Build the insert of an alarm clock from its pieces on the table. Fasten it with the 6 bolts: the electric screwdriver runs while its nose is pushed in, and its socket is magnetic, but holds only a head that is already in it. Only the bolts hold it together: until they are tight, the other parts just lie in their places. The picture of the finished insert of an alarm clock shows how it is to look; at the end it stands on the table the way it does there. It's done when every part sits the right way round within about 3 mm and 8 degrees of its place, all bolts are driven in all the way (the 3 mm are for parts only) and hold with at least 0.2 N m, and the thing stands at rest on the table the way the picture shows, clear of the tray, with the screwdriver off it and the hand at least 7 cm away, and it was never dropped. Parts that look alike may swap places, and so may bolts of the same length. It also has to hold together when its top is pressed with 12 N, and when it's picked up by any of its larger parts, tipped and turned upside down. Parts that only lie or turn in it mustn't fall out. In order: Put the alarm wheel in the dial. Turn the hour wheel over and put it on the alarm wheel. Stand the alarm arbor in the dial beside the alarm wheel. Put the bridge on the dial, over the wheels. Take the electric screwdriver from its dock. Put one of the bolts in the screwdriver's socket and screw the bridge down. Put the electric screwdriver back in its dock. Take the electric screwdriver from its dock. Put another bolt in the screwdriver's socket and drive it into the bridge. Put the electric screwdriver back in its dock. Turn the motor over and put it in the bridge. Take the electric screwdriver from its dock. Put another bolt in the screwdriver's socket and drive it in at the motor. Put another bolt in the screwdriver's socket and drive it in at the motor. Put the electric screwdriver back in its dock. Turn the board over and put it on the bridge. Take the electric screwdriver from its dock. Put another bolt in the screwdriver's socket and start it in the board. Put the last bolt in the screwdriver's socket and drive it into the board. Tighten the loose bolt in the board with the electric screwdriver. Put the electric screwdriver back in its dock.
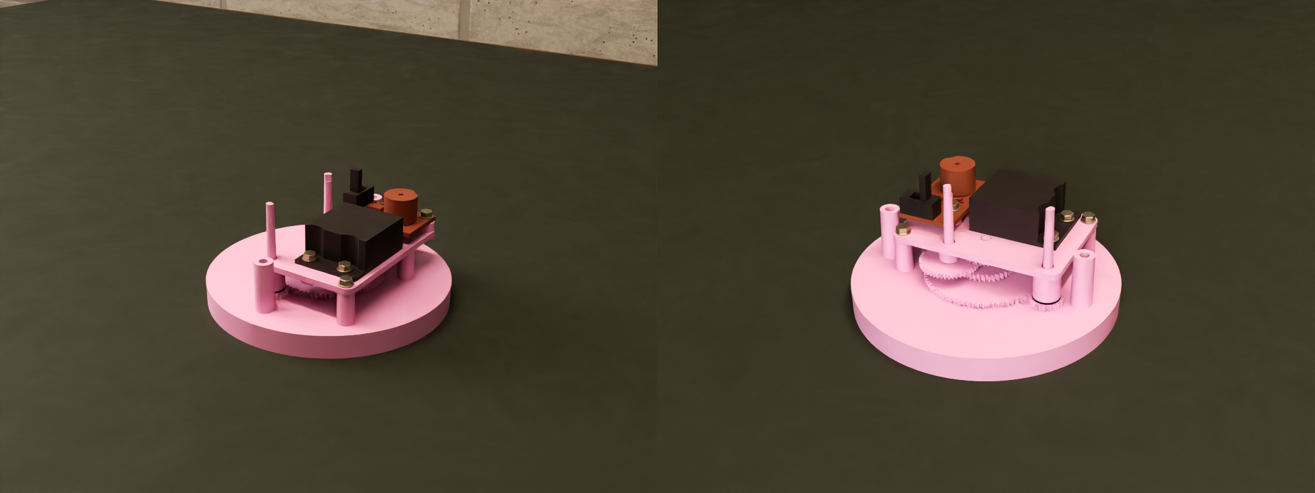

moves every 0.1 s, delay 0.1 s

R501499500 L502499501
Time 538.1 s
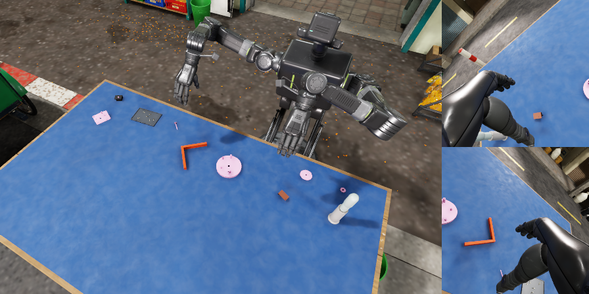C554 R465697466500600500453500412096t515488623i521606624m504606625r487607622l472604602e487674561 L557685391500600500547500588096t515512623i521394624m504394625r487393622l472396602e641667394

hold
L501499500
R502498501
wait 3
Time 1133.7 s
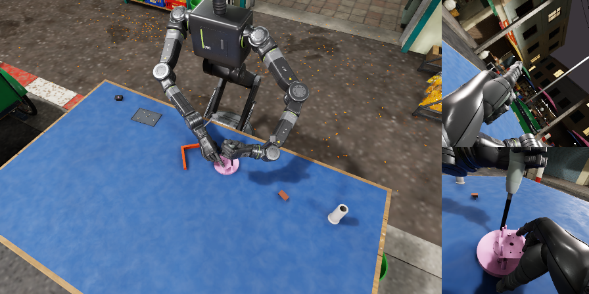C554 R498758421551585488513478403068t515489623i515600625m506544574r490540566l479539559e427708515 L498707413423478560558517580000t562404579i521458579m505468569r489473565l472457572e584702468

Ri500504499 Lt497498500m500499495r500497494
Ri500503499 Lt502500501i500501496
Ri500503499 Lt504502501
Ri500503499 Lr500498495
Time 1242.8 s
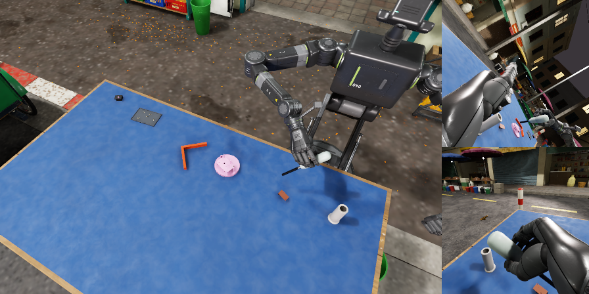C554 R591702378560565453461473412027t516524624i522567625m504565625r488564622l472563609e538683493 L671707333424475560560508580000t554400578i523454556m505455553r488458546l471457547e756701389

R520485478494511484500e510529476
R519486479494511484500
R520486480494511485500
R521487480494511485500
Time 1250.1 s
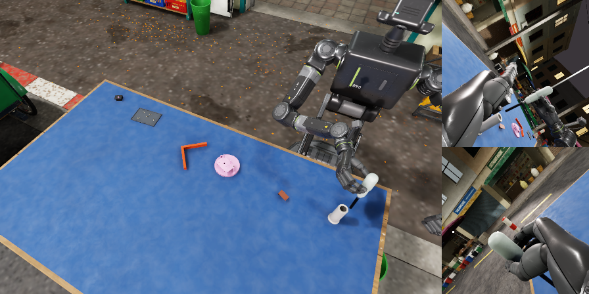C554 R617690347553508416416498446026t514525624i521566625m504566625r487565621l472563609e574723459 L671708333424475560560508580000t554400578i523454556m505455553r488458546l471457547e756701389

Rt503535486
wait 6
Rt504535486
hold
hold
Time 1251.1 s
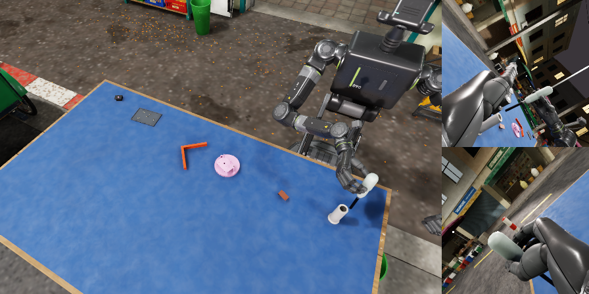C554 R617690347553508416416498446026t515525624i521567625m504566625r487565621l472563609e574723459 L671708333424475560560508580000t554400578i523454556m505455553r488458546l471457547e756701389

hold
R499500502501500501500
R499503502502500502500
R499504502502500502500i499480493
R499504503502500502500
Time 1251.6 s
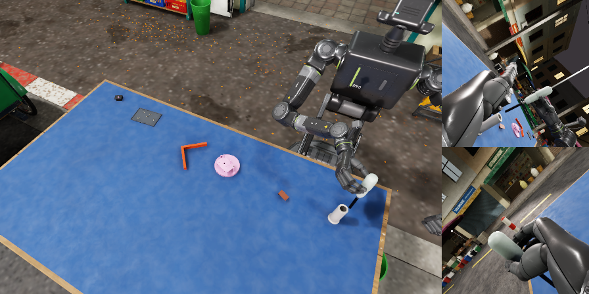C554 R617691347553511416416497446026t515525624i521567625m504566625r487565621l472563609e574723459 L671708333424475560560508580000t554400578i523454556m505455553r488458546l471457547e756701389

R498504502502500503500
R498504502502500503500
hold
hold
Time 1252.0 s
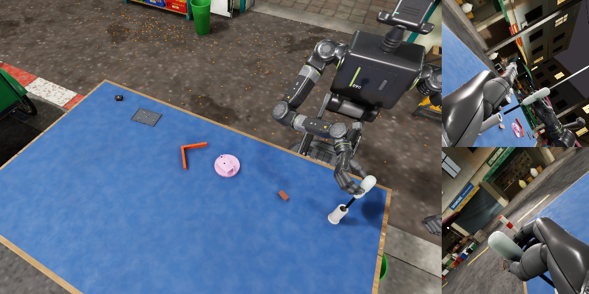C554 R617694347553515416416496446026t515525624i521567625m504566625r487565621l472563609e573722459 L671707333424475560560508580000t554400578i523454556m505455553r488458546l471457547e756701389

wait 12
Rm501490496
hold
hold
hold
hold
hold
hold
hold
hold
hold
hold
hold
Rt504535486
hold
hold
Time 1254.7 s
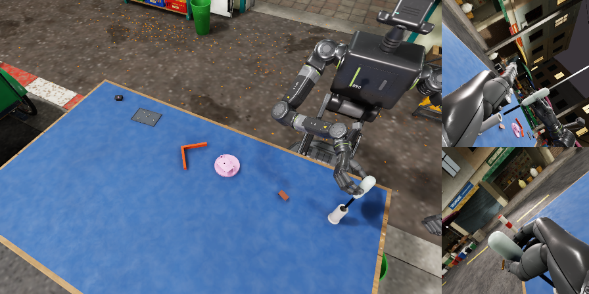C554 R617694347553515416416496446026t515525624i521567625m504566625r487565621l472563609e573722459 L671708333424475560560508580000t554400578i523454556m505455553r488458546l471457547e756701389

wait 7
Rt503535486
hold
hold
hold
Re498497499
R499501501
R498503501501500500500
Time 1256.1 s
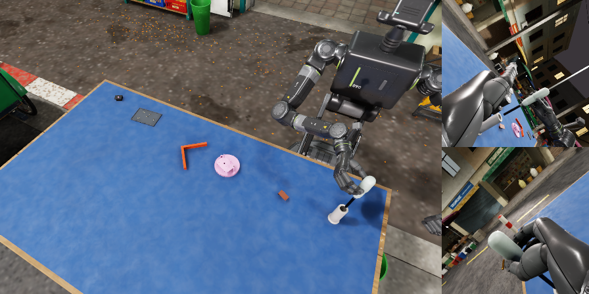C554 R617694347553515416416496446026t516525624i521567625m504566625r488564621l472563609e572722459 L671707333424475560560508580000t554400578i523454556m505455553r488458546l471457547e756701389

R498505501
R499504501
R500504502
R500504502
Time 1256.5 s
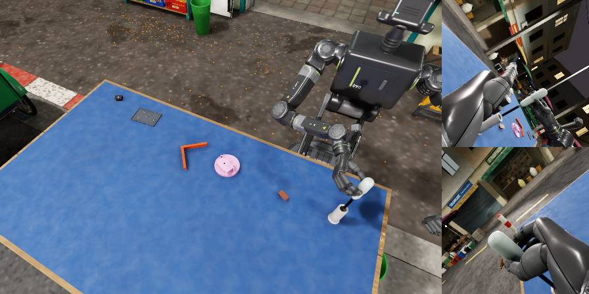C554 R616696347553516417416496446026t516525624i521567625m504566625r487564621l472563609e572723460 L671708333424475560560508580000t554400578i523454556m505455553r488458546l471457547e756701389

R500504502
R500504502
R500504502
R499504502
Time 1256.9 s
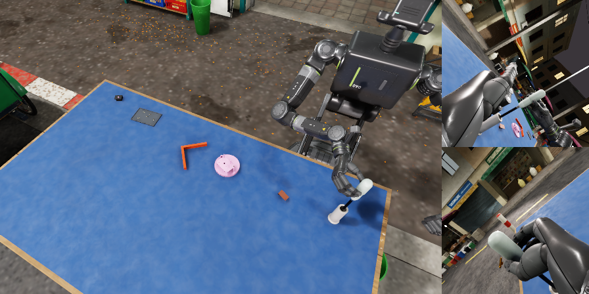C554 R616699347553516417416496446026t516525624i521567625m504566625r487564621l472563609e573724461 L671708333424475560560508580000t554400578i523454556m505455553r488458546l471457547e756701389

R498504502
hold
hold
hold
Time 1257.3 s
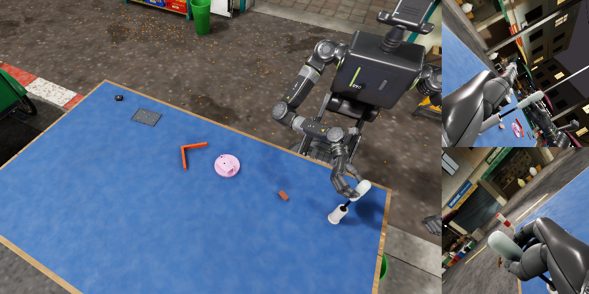C554 R616700347553516417416497446026t516525624i521567625m504566625r487564621l472563609e573725462 L671707333424475560560508580000t554400578i523454556m505455553r488458546l471457547e756701389

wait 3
R500503501t502535486
R500511501e501503503
R500521501
R499527502
